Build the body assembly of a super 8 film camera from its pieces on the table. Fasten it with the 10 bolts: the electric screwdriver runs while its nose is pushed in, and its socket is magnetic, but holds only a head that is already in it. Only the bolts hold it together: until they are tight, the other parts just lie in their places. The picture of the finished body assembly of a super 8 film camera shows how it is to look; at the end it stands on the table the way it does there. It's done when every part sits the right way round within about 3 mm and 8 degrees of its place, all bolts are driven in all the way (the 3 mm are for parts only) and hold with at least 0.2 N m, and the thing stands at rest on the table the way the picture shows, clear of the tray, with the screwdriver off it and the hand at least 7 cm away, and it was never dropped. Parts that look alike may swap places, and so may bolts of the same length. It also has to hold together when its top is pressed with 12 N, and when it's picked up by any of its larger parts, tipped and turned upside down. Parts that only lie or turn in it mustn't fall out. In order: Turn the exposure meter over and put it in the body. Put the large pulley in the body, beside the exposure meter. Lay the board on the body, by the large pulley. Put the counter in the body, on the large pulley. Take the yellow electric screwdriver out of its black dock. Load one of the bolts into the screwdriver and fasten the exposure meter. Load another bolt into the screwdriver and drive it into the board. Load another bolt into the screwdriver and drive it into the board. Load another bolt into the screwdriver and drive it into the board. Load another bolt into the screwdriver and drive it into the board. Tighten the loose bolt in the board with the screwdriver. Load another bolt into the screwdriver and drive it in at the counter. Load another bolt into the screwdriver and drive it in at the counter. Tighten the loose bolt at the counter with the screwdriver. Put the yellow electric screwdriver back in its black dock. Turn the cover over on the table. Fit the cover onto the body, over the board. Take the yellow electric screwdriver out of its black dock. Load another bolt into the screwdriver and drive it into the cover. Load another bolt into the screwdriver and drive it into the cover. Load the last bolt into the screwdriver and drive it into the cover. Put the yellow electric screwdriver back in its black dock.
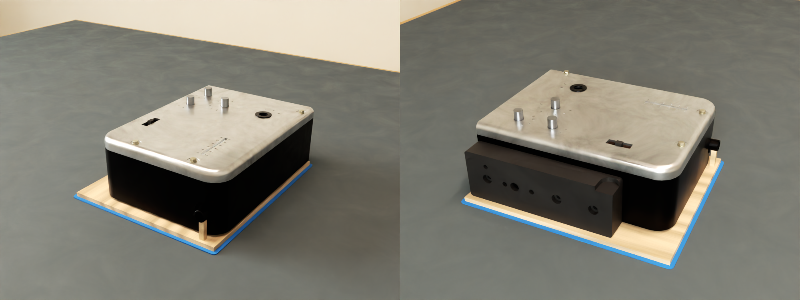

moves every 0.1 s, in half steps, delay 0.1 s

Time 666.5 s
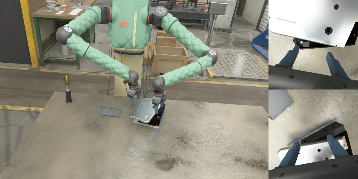C531 R515737602516598510552483584070e396623616 L554733575515598511552483583070e645661649

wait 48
R500500502 L499500504
R502506502 L499506506
R504516503 L499514508
R504522503 L499520506
R504522503 L499522506
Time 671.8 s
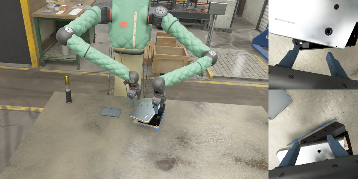C531 R515739602516598510552483584070e397624616 L555735576515598511552483583070e645662650

R504520503 L499522508
R504514501 L497516508
R504510501500502500500 L497510506
R504502501 L495504507e489502490
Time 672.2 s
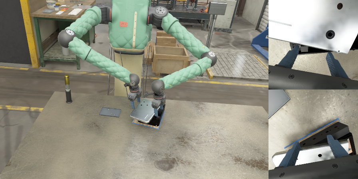C531 R516743601516598510552483584070e399627616 L555741577515598511552483583070e645664650

R506500501e517506497 L492500509
R507496497 L491496507
R509494495 L488498508
R509494495 L486500510500500500500
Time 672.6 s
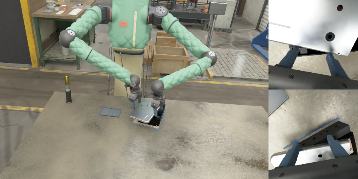C531 R517744601515598511553483583070e401627615 L554741577516598510552483583070e644663650

R511494494
hold
hold
hold
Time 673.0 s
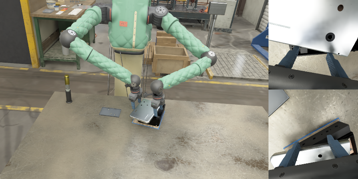C531 R517744601514598511553483583070e401627615 L554741577517598509552483583070e644663650

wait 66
R511492494 L484498510
R511488494 L484494510
R511484494 L482488509
R509480493 L482484509
R509478493 L480484509
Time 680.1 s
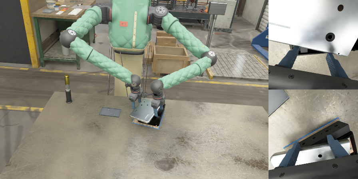C531 R517744601513598512553483583070e402627615 L554740577517598509552483583070e644663650

R509480493 L480488509
R511484494 L482490509
R511486494
hold
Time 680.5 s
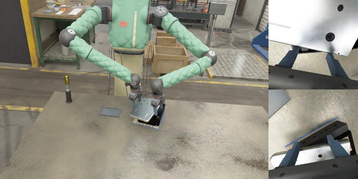C531 R517741601513598512553483583070e401625615 L554738577517598509553483583070e644662649

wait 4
L484498511
R513492496495498495500 L487498514
R513490496 L489496516501496506500
R515488496494496497500 L493496519501494506500
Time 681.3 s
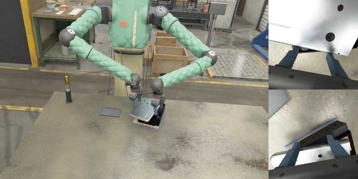C531 R517741601513598511553483583070e401625615 L554738577517598509552483584070e645662649

R517486497494494499500 L497496520501494508500
R520486499492492501500 L500496524501492508500
R520484499492492501500 L503494529498490510500
R522484500492490501500 L505492531498490510500
